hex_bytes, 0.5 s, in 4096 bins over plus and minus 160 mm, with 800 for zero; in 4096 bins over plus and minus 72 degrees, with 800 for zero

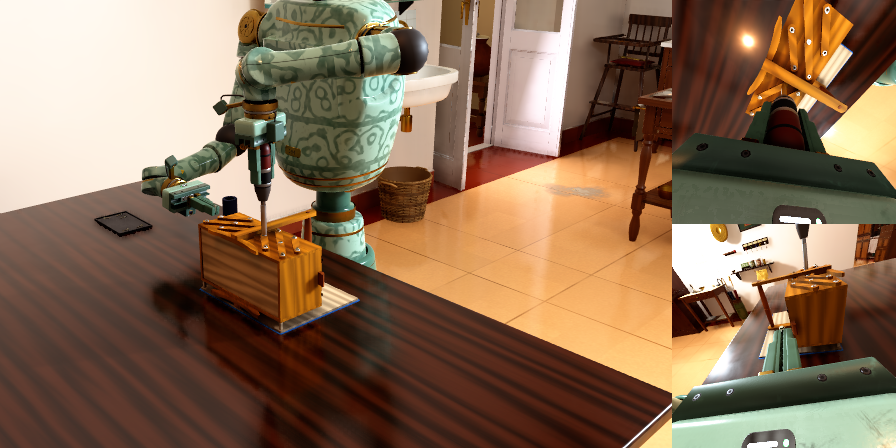R -285 621 1711, 75 12 -65, -65 -1 -76, 2. L -143 464 1483, 1 100 0, 50 0 86, 35. Base. Camera 757, 0 36 93, 100 -1 0

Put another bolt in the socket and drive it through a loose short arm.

800800800800800800FFF7FA80F7BC800800800C4C800800800
